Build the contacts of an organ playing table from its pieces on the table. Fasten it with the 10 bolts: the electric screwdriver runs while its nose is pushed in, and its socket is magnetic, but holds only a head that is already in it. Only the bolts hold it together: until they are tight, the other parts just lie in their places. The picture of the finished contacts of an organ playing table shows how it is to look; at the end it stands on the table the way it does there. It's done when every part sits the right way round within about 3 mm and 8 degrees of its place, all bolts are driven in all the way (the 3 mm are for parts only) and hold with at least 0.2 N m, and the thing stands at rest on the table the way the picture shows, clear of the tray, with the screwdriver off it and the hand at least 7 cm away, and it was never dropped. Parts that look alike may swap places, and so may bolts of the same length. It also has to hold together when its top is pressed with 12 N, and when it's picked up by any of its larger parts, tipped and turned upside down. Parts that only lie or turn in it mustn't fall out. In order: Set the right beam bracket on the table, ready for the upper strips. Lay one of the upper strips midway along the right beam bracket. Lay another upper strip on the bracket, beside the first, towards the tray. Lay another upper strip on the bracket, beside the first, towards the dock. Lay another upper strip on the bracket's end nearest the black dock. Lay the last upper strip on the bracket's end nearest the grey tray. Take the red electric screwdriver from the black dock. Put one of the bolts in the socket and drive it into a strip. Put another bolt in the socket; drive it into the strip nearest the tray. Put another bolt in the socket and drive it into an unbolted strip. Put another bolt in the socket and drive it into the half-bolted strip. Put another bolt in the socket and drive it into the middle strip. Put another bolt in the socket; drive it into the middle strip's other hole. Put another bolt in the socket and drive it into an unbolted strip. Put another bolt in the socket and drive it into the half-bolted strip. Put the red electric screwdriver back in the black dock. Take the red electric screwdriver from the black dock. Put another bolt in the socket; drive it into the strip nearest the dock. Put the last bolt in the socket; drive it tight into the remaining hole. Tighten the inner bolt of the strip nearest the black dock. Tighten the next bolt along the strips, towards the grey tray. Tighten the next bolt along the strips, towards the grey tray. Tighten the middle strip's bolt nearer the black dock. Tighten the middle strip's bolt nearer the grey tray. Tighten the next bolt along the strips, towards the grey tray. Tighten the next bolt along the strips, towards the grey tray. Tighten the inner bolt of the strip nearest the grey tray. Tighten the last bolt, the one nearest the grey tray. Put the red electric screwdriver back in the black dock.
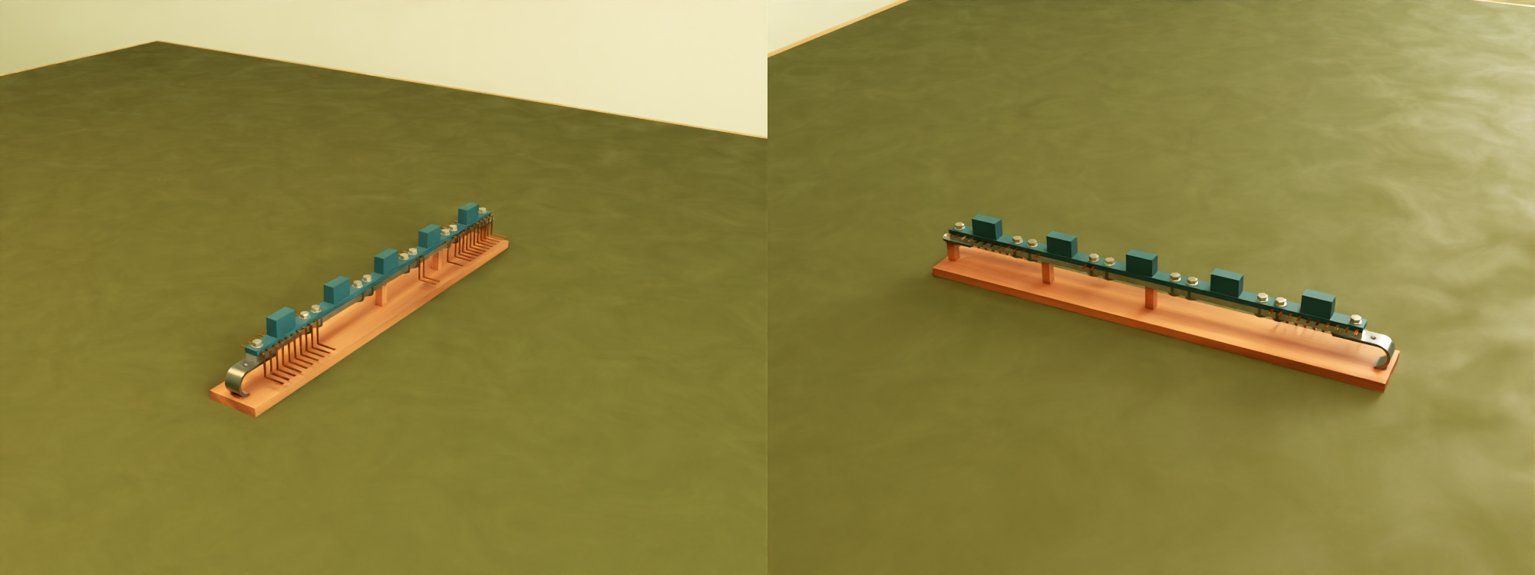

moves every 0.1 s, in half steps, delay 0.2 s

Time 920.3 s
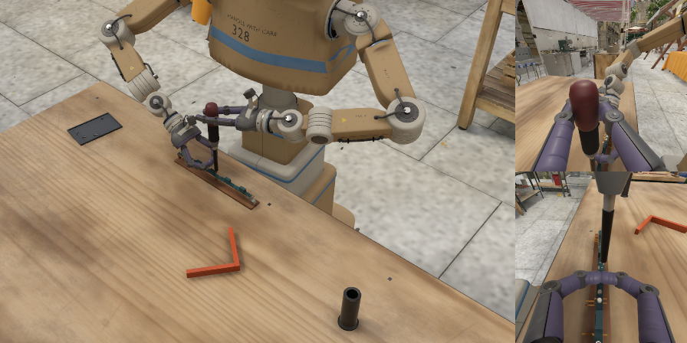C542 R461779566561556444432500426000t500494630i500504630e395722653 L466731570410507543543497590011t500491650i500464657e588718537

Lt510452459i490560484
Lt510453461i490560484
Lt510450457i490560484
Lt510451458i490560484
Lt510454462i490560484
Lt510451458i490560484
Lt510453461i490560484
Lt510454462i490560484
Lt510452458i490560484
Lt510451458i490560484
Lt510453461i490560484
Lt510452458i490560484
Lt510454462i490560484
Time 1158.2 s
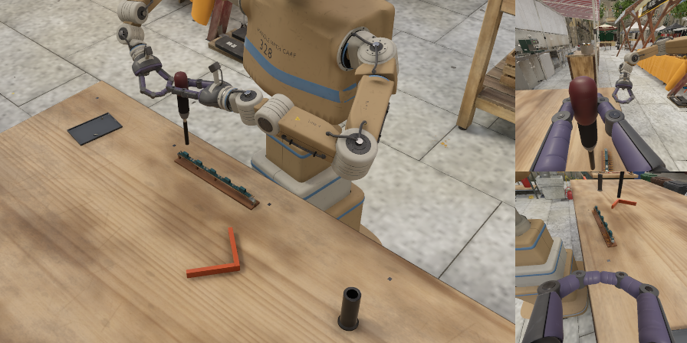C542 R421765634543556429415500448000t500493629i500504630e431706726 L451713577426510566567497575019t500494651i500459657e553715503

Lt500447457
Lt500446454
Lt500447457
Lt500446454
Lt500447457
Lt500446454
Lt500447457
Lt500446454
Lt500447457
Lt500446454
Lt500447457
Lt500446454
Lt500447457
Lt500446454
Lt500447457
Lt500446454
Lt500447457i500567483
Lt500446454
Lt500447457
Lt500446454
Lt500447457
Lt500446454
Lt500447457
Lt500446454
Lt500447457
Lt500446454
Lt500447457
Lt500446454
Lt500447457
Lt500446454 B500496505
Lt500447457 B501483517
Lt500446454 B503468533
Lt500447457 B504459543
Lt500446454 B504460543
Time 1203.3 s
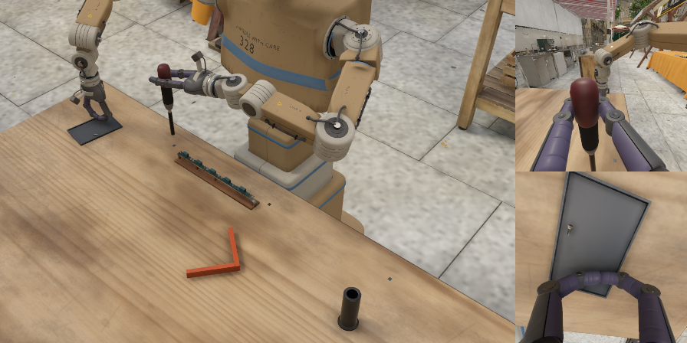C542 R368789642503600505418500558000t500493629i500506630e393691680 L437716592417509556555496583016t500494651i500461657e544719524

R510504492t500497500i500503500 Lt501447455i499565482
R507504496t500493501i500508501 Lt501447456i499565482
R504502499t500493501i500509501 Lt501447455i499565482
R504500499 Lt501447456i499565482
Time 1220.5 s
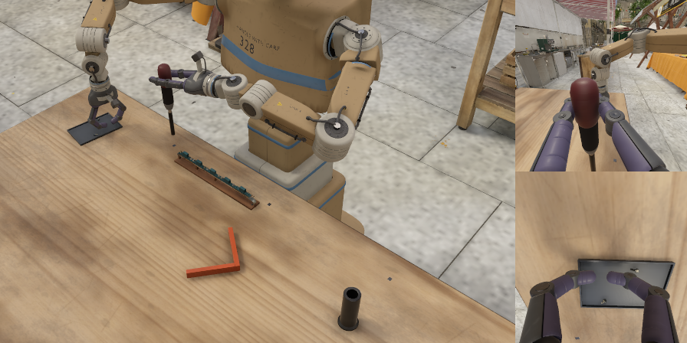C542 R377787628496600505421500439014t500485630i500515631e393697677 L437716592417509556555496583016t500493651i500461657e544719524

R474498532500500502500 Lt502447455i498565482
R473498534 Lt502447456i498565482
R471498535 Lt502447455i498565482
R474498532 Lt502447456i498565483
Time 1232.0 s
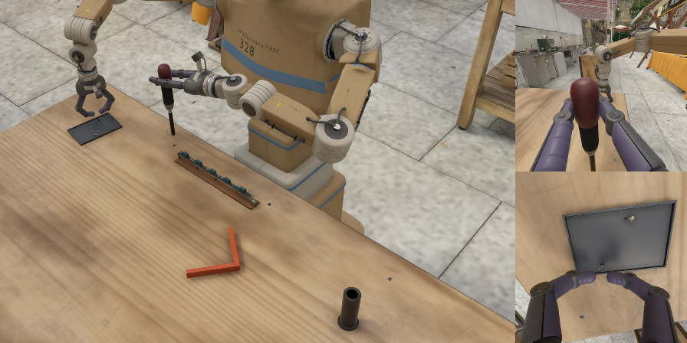C542 R365786641496600506412499452014t500485630i500515631e392696686 L437716592417509556555496583016t500493651i500461657e543720524

Lt502447456i498565482
Lt502447455i498565482
Lt502447456i498565482
Lt502447455i498565482
Lt502447456i498565482
Lt502447455i498565482
Lt502447456i498565482
Lt502447455i498565482
Lt502447456i498565482
Lt502447455i498565482
Lt502447456i498565482
Lt502447455i498565482
Lt502447456i498565482
Lt502447455i498565482
Lt502447456i498565482
Lt502447455i498565482
Lt502447456i498565482
Lt502447455i498565482
Lt502447456i498565482
R502500500 Lt502447455i498565482
R502504502 Lt502447456i498565482
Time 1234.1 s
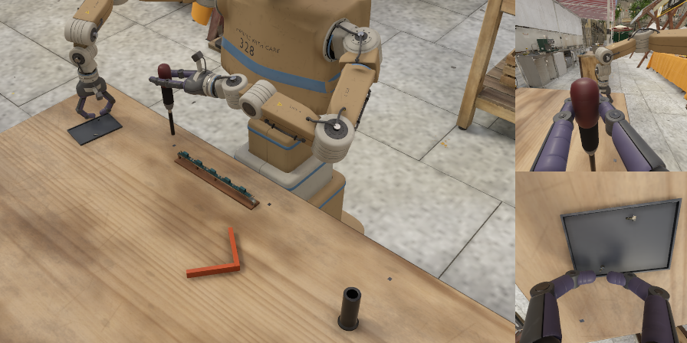C542 R365787641496600506412500452014t500485630i500515631e392697686 L437716592417509556555496583016t500493651i500461657e543720524

R502506502 Lt502447455i498565482
R502504502 Lt502447456i498565482
R502504502 Lt502447455i498565482
R502504502 Lt502447456i498565482
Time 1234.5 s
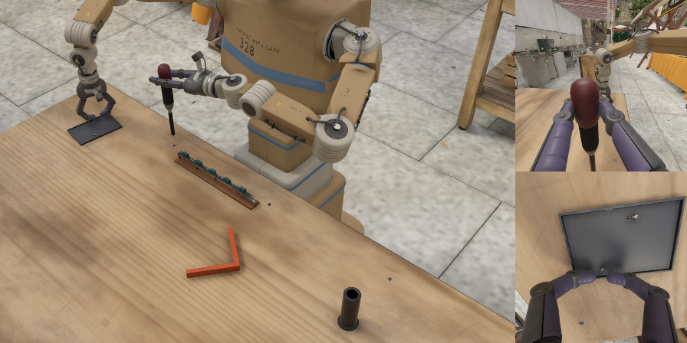C542 R365789641496600506412500452014t500485630i500515631e392698686 L437716592417509556555496583016t500493651i500461657e543720524

R502506502 Lt502447455i498565482
R502504500 Lt502447456i498565482
R504504499 Lt502447455i498565482
R504504499 Lt502447456i498565482
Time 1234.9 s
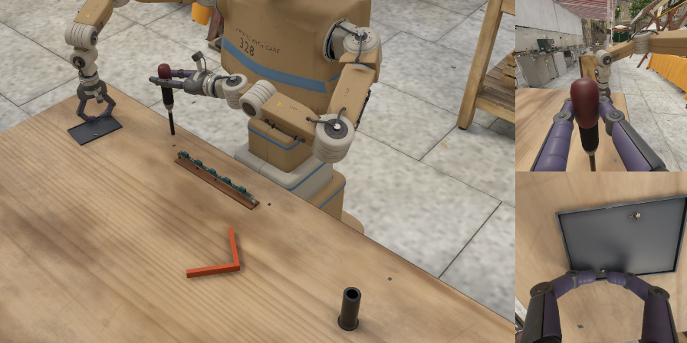C542 R365791641496600506412500452014t500485630i500515631e392699685 L437716592417509556555496583016t500493651i500461657e543720524

R502496502 Lt502447455i498565482
Lt502447456i498565482
Rt500499500 Lt502447455i498565482
Lt502447456i498565482
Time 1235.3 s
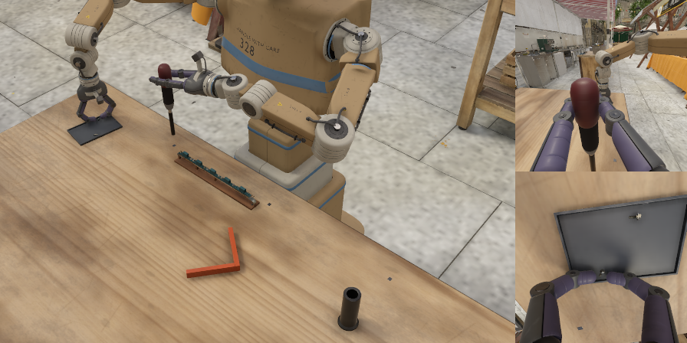C542 R365791641496600506412500452013t500485630i500515630e392699685 L437716592417509556555496583016t500493651i500461657e543720524

Lt502447455i498565482
Ri500501501 Lt502447456i498565482
Rt500501500i500500501 Lt502447455i498565482
Rt500505500i500496500 Lt502447456i498565482
Ri500495500 Lt502447455i498565482
Rt500504500i500495500 Lt502447456i498565482
Rt500503500i500495500 Lt502447455i498565482
Rt500503500i500495500 Lt502447456i498565482
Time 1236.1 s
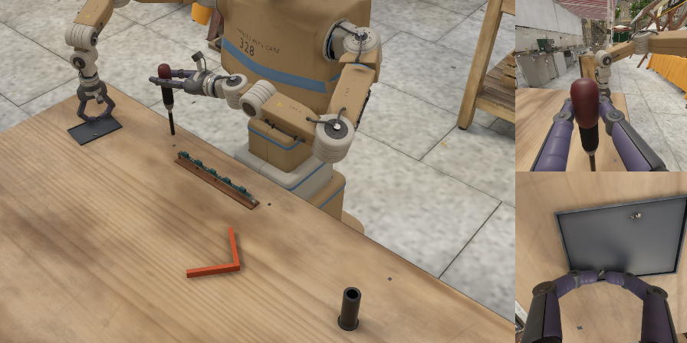C542 R365791641496600506412499452007t500488630i500512630e392699685 L437716592417509556555496583016t500494651i500461657e543720524

Rt500503500i500495500 Lt502447455i498565482
Rt500504500 Lt502447456i498565482
Rt500499500i500499500 Lt502447455i498565482
Rt500501499i500496498 Lt502447456i498565482
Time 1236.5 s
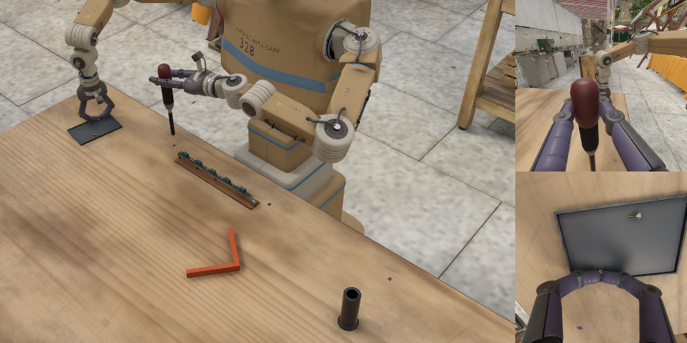C542 R365791641496600506412500452000t500492630i500507631e392699685 L437716592417509556555496583016t500494651i500461657e543720524

Rt500502498i500495497 Lt502447455i498565482
Rt500503498i500495497 Lt502447456i498565482
Lt502447455i498565482
Lt502447456i498565482
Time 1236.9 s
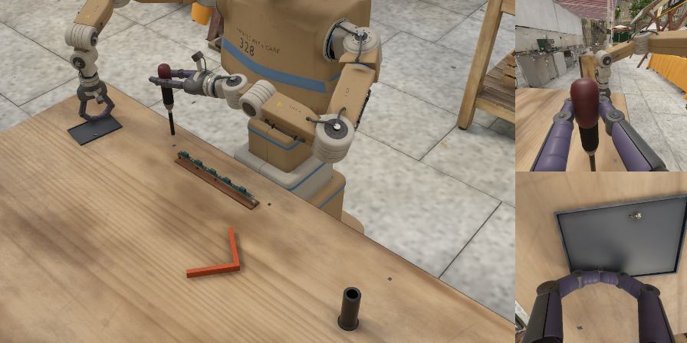C542 R365791641496600506412500452000t500492630i500505631e392699685 L437716592417509556555496583016t500494651i500461657e543720524

Lt502447455i498565482
Lt502447456i498565482
Lt502447455i498565482
Lt502447456i498565482
Lt502447455i498565482
Lt502447456i498565482
Lt502447455i498565482
Lt502447456i498565482
Lt502447455i498565482
Lt502447456i498565482
Lt502447455i498565482
Lt502447456i498565482
Lt502447455i498565482
Lt502447456i498565482
Lt502447455i498565482
Lt502447456i498565482
Lt502447455i498565482
Lt502447456i498565482
Lt502447455i498565482
Lt502447456i498565482
Lt502447455i498565482
Lt502447456i498565482
Lt502447455i498565482
Lt502447456i498565482
Lt502447455i498565482
Lt502447456i498565482
R504490501 Lt502447455i498565482
R506482499500500498500 Lt502447456i498565482
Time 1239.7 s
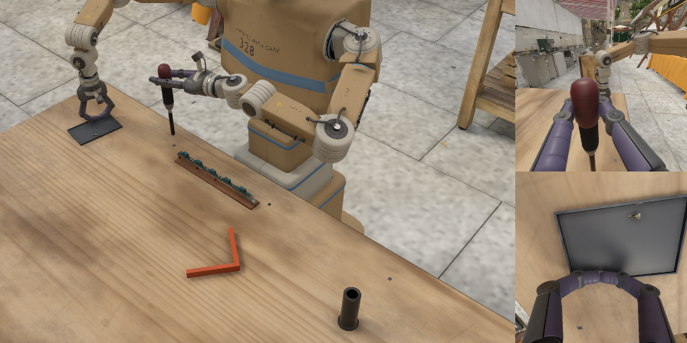C542 R365791641496600506412500452000t500492630i500505631e392699685 L437716592417509556555496583015t500493651i500461657e543720524

R515474493494498493500 Lt502447455i498565482
R527470482486494484500t500503498 Lt502447456i498565482
R547474470477488470500 Lt502447455i498565482
R565476460467484460500 Lt502447456i498565482
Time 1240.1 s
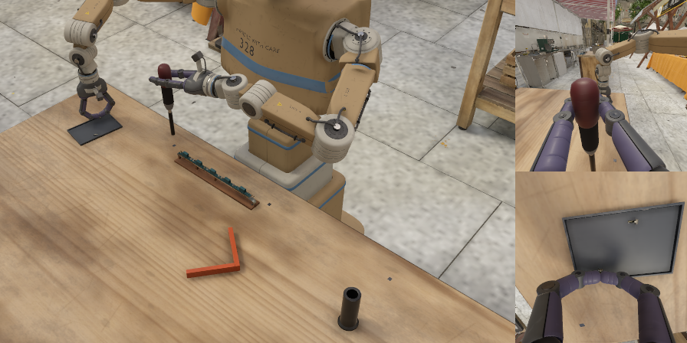C542 R367788640500600503413501451000t500492630i500505631e392698686 L437716592417509556556496583015t500493651i500461657e543720524

R577480451459484453500 Lt502447455i498565482
R583480450457484450500 Lt502447456i498565482
R585482447453484451500 Lt502447455i498565482
R587482447449484452500 Lt502447456i498565482
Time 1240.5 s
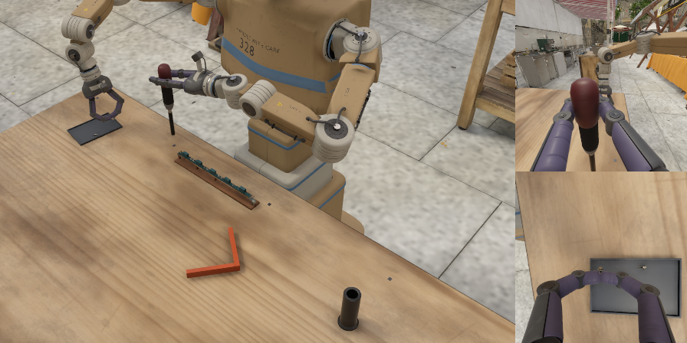C542 R381784630529594481421512440000t500492630i500505630e392700690 L437716592417509556555496583015t500493651i500461657e543720524

R589482446446486450500 Lt502447455i498565482
R587484447447488452500 Lt502447456i498565482
R587486447447490454500 L502498502t502447455i498565482
R587486449446492456500 L498500509t502447456i498565482
